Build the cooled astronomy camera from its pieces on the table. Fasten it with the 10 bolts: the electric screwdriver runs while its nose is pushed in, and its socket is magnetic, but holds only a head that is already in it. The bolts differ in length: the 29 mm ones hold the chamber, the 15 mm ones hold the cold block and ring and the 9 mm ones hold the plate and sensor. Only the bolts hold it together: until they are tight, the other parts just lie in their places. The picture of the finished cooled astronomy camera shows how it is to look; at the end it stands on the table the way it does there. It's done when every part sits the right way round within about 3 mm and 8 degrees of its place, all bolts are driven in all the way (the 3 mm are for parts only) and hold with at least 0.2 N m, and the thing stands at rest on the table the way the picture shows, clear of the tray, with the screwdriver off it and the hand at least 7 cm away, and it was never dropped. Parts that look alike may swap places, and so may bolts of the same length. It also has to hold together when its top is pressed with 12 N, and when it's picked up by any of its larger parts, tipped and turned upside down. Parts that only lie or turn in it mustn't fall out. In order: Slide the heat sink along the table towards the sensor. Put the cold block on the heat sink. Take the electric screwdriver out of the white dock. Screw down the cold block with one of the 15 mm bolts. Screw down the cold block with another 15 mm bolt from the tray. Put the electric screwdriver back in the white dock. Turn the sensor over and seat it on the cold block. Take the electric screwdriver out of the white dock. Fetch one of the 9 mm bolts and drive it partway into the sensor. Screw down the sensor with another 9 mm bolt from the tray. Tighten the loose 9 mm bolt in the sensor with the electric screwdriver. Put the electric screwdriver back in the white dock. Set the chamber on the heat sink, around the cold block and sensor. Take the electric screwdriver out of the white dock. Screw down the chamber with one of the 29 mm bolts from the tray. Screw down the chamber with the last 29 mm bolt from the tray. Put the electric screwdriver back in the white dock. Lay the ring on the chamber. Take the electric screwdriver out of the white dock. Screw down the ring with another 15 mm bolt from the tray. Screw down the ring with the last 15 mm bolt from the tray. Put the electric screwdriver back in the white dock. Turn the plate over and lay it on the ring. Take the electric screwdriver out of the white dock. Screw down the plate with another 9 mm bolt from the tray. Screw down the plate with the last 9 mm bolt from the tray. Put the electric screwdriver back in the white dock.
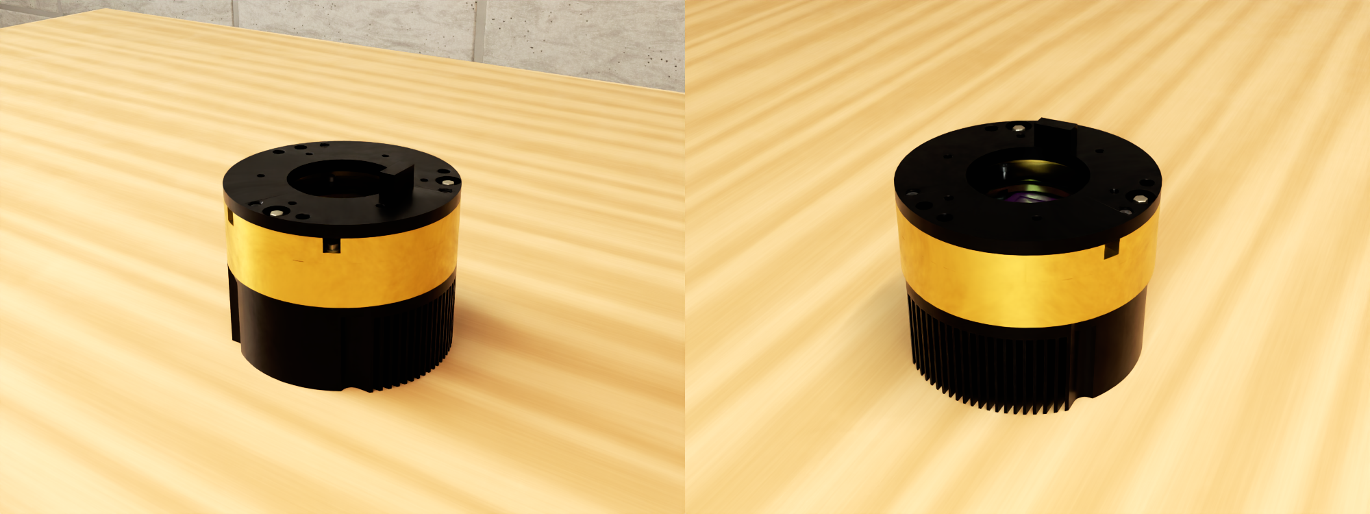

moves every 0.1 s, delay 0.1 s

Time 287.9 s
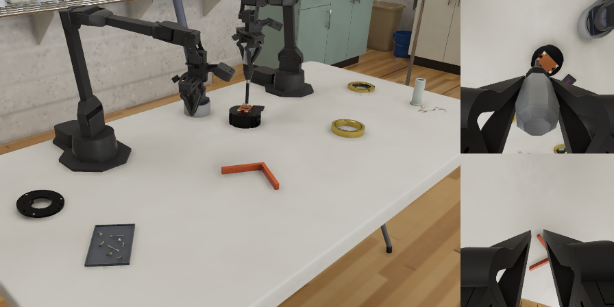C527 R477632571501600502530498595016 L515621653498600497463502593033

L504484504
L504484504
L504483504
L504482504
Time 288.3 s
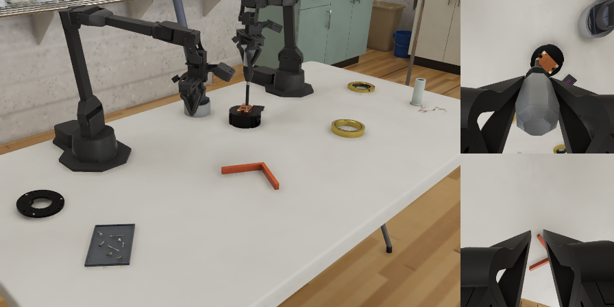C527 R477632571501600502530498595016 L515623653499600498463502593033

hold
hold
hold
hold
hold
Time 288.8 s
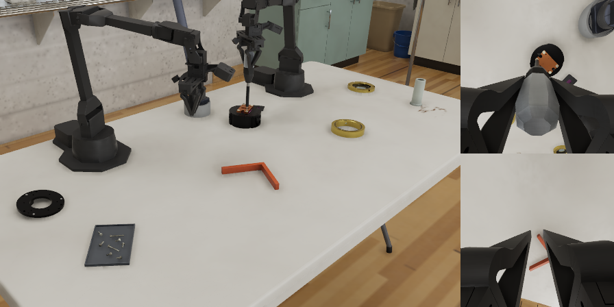C527 R477632571501600502530498595016 L516624653499600498463502593033

hold
hold
hold
hold
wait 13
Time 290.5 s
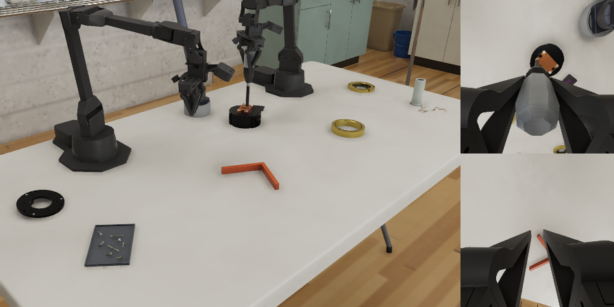C527 R477632571501600502530498595016 L516624653499600498463502593033

hold
L502478502
hold
hold
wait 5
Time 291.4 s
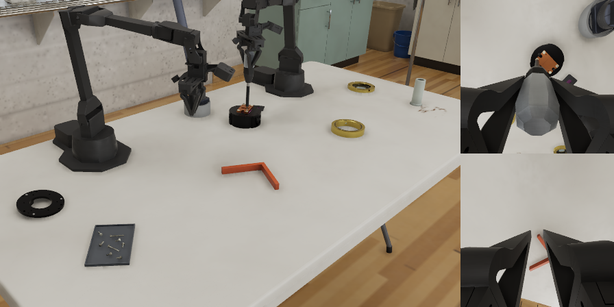C527 R477632571501600502530498595016 L516624653499600498463502593033

hold
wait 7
L502479502
hold
hold
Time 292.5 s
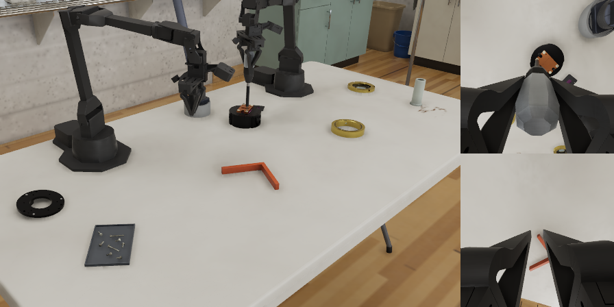C527 R477632571501600502530498595016 L516624653499600497463502593033

hold
hold
hold
hold
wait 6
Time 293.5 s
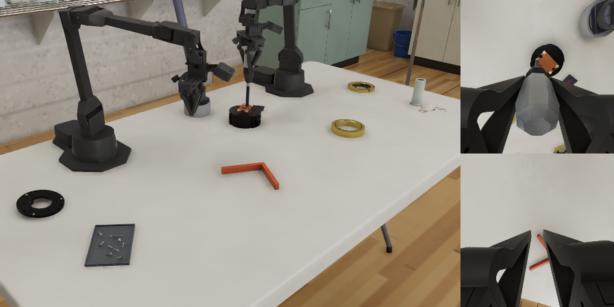C527 R477632571501600502530498595016 L516624653499600497463502593033

hold
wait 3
L502480503
L502481503
L502482503
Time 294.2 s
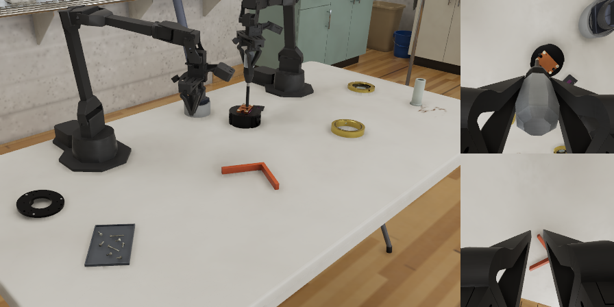C527 R477632571501600502530498595016 L516624653499600497463502593033

L502481503
L502481503
hold
L502481503
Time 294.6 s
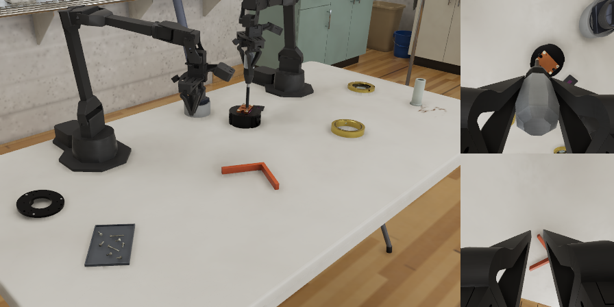C527 R477632571501600502530498595016 L516625653498600497463502593033

hold
hold
hold
hold
hold
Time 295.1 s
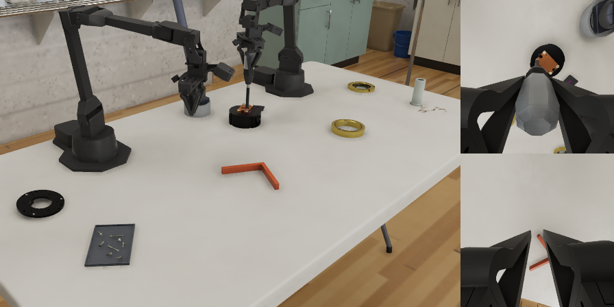C527 R477632571501600502530498595016 L516625653498600497463502593033

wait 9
L502480503
L502482502
L501484502
L501485502
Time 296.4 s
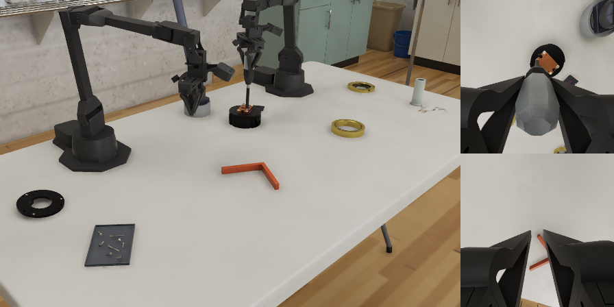C527 R477632571501600502530498595016 L516626653498600497463502593033

L501486502
L501486502
L502486502
L502488502
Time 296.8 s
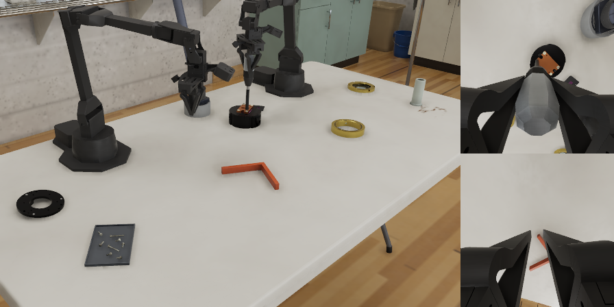C527 R477632571501600502530498595016 L516627653498600497463502593033

L501489502
hold
L501490501
hold
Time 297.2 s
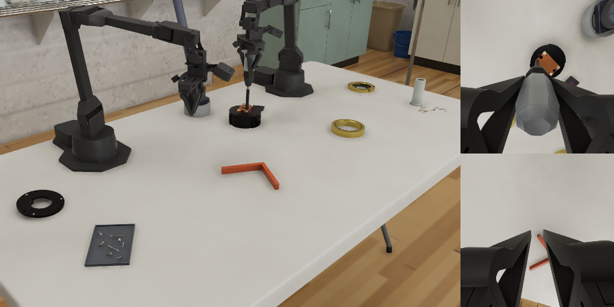C527 R477632571501600502530498595016 L516627654498600496463503593033

L501490501
L501490501
L501491501
L501491501
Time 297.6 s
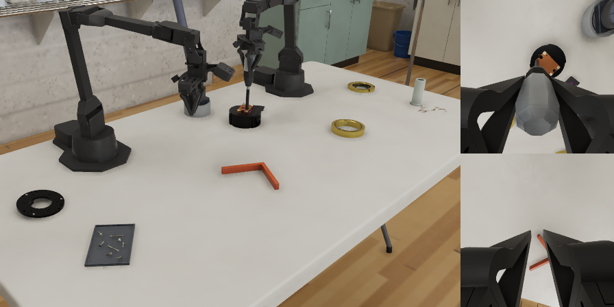C527 R477632571501600502530498595016 L516627654498600495463503593033

hold
L501491501
hold
L501492501
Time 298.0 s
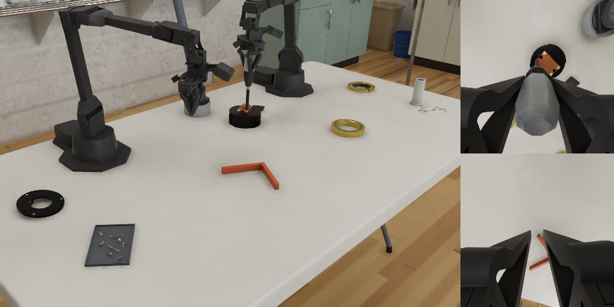C527 R477632571501600502530498595016 L516627654497600495463504593033

hold
hold
hold
L501492500
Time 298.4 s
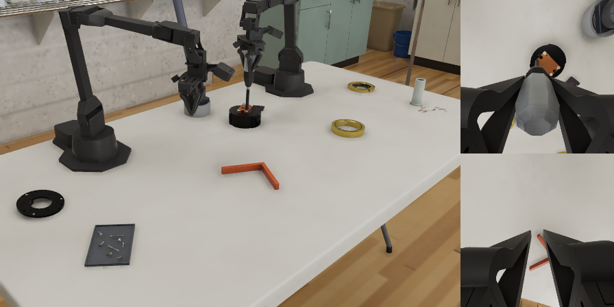C527 R477632571501600502530498595016 L516628654497600495463504593033

hold
hold
L501493500
hold
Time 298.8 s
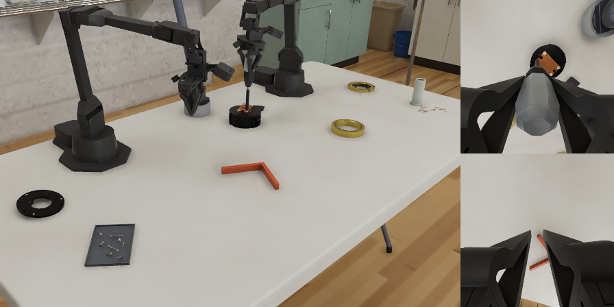C527 R477632571501600502530498595016 L516628654497600495463504593033

hold
L501493500
hold
L501493500
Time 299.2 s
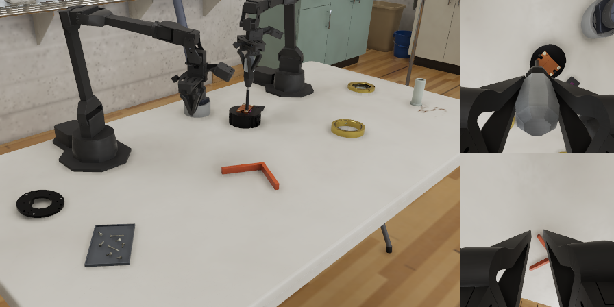C527 R477632571501600502530498595016 L516628654497600495463504593033

hold
L501493500
hold
hold
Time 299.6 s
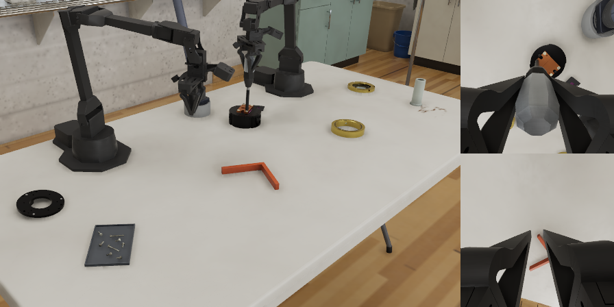C527 R477632571501600502530498595016 L516628654497600495463504593033

hold
L501493500
hold
hold
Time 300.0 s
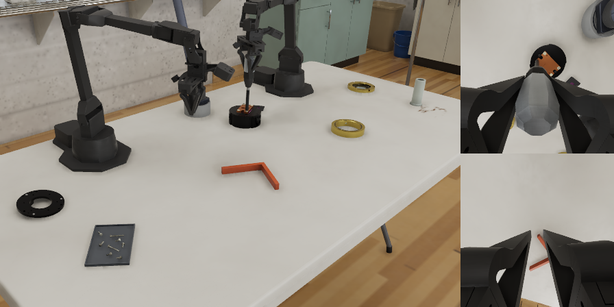C527 R477632571501600502530498595016 L516628654497600495463504593033

hold
hold
hold
L501493500
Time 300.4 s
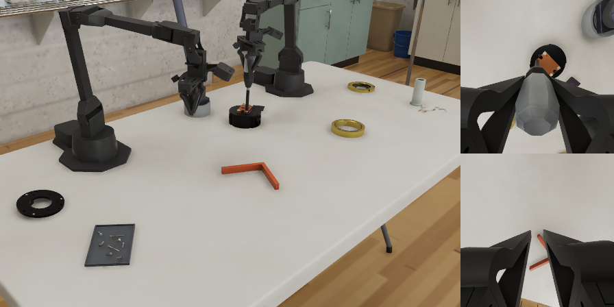C527 R477632571501600502530498595016 L516628654497600495463504593033

hold
hold
L501493500
hold
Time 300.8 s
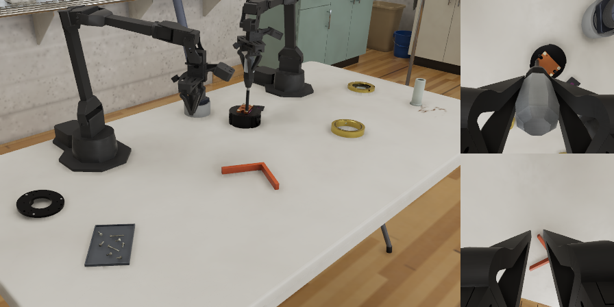C527 R477632571501600502530498595016 L516628654497600495463504593033

hold
L501493500
hold
hold
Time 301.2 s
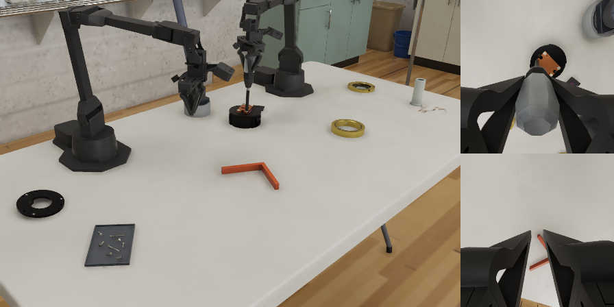C527 R477632571501600502530498595016 L516629654497600495463504593033

L501493500
hold
hold
hold
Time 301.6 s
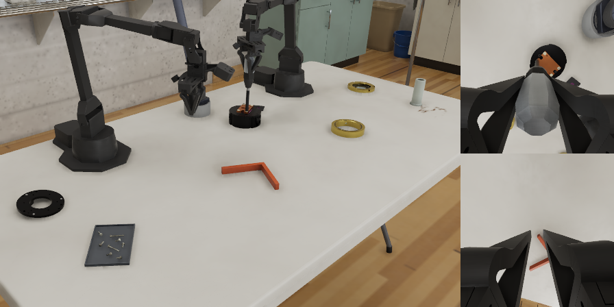C527 R477632571501600502530498595016 L516629654497600495463504593033

L501493500
hold
hold
L501493500
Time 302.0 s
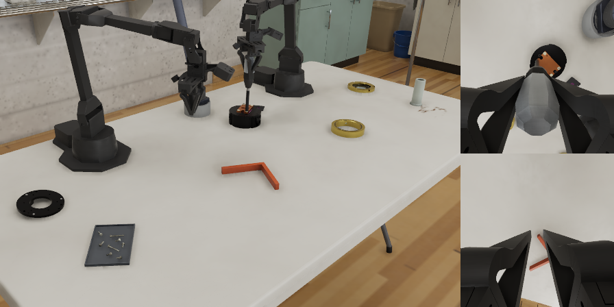C527 R477632571501600502530498595016 L516629654497600495463504593033

hold
hold
L501493500
hold
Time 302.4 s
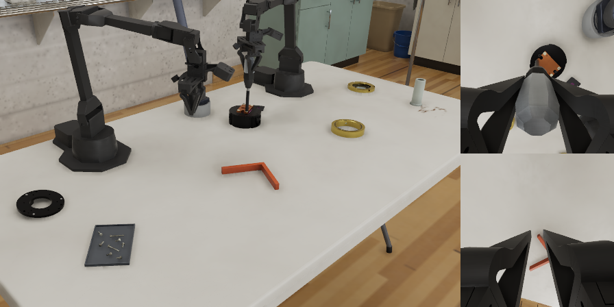C527 R477632571501600502530498595016 L516629654497600495463504593033

hold
L501493500
hold
hold
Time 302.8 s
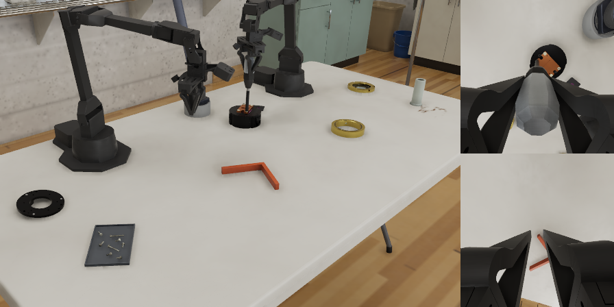C527 R477632571501600502530498595016 L516629654497600495462504592033

L501494500497501501500
hold
hold
hold
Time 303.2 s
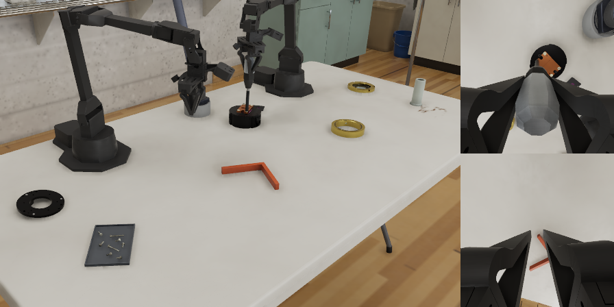C527 R477632571501600502530498595016 L516629654497600494463504593033

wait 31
L500492499
L498486500
L497479500
L497472499
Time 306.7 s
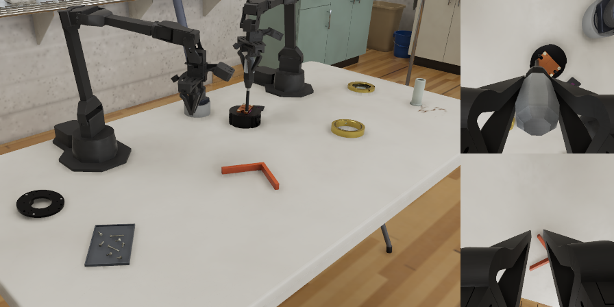C527 R477632571501600502530498595016 L516628654497600494463504593033

L500467498498499502500
L507466495498497502500
L516466491498493502500
L530470484498488502500
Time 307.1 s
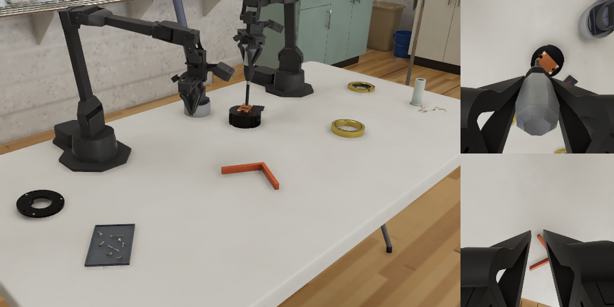C527 R477632571501600502530498595016 L516621654497600494462504592033

L542475478497484502500
L554480474497481502500
L562483473497479501500
L565485475498478501500
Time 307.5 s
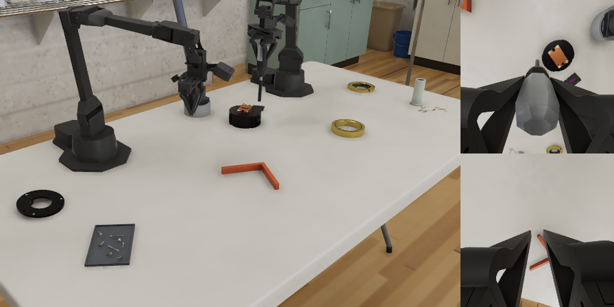C527 R477632571501600502530498595016 L529616648497600493448504585033

L566487477498478501500
L568488479497478501500
L570488480497478501500
L572486484497478501500
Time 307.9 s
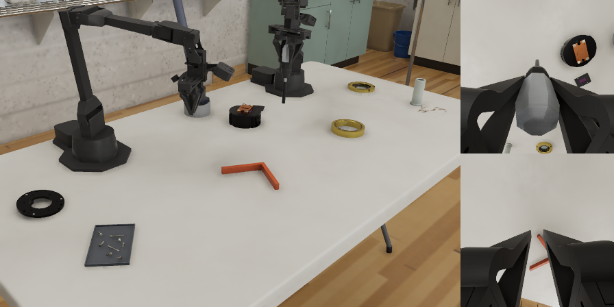C527 R477632571501600502530498595016 L549615641498600492429504571033

L573485488497478501500
L573486494497477501500
L572487499497477501500
L572488503497477500500
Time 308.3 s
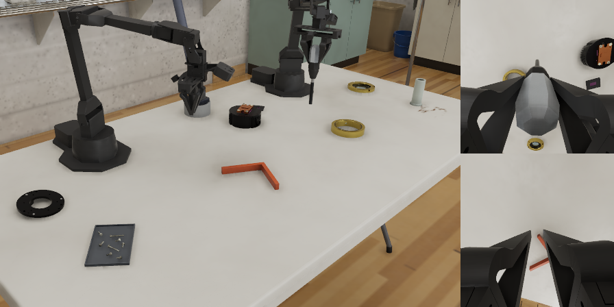C527 R477632571501600502530498595016 L571614637500600492415504552033

L573488506497478500500
L573488508497478500500
L573489511497478500500
L571488515497478500500
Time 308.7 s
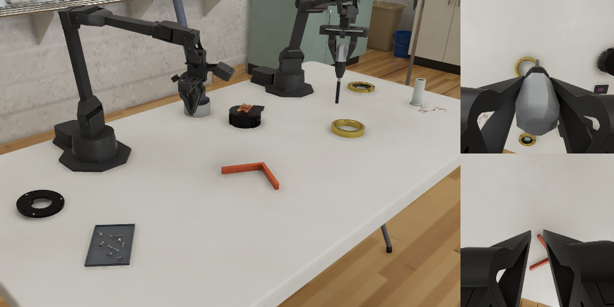C527 R477632571501600502530498595016 L593613639501600491405504530033

L570487519497478500500
L568485523496478499500
L567485526496478499500
L566485529497478499500
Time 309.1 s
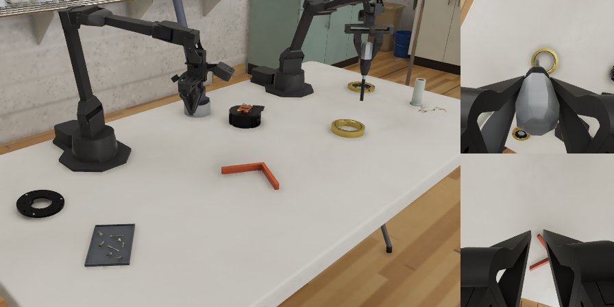C527 R477632571501600502530498595016 L615612645503600491400504507033

L566486531497478499500
L565487534497478499500
L565488537497479499500
L562488539497479499500
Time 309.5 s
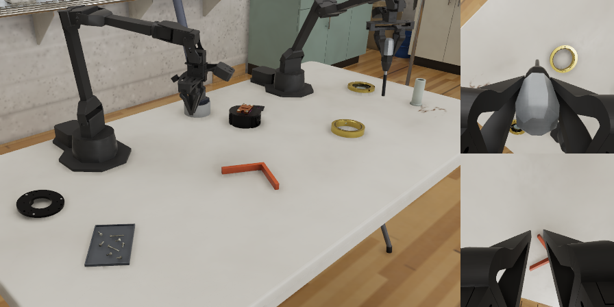C527 R477632571501600502530498595016 L635610654505599491401503484033

L558489541497479499500
L555490543497478499500
L554491546497479498500
L550490548498480498500
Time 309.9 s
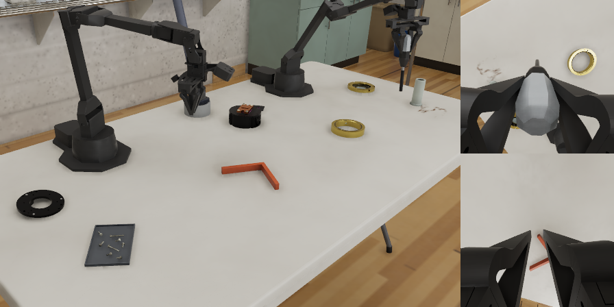C527 R477632571501600502530498595016 L653610666507599491408503462033

L546489550498480498500
L544489552498480498500
L544489555498480498500
L542489559498479498500
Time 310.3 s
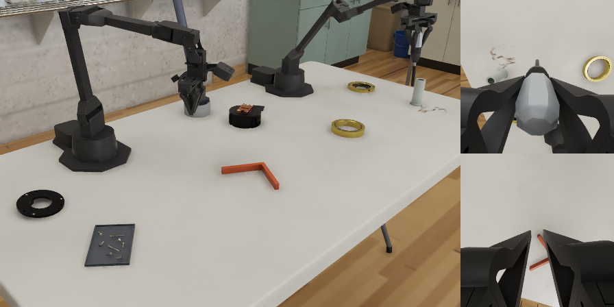C527 R477632571501600502530498595016 L668610681508599492418503443033

L539489563498479498500
L536488565498479497500
L533488565498480497500
L528487562498481497500
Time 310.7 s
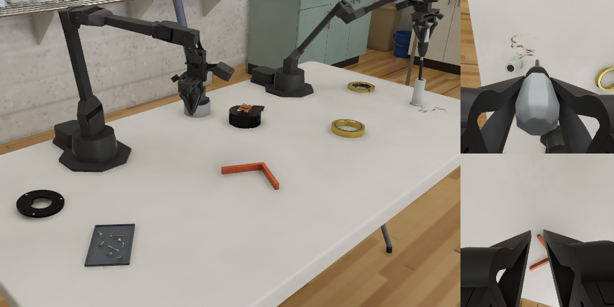C527 R477632571501600502530498595016 L680610700510599494432502427033

L522487556498483497500
L515488545498486497500
L510488532499490497500
L505488519
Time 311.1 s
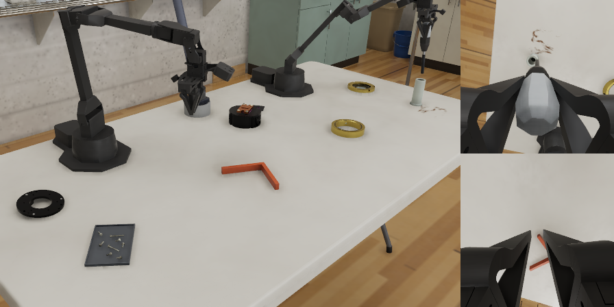C527 R477632571501600502530498595016 L687609717511599495446502416033

hold
hold
L499490502499499498500
L499490502
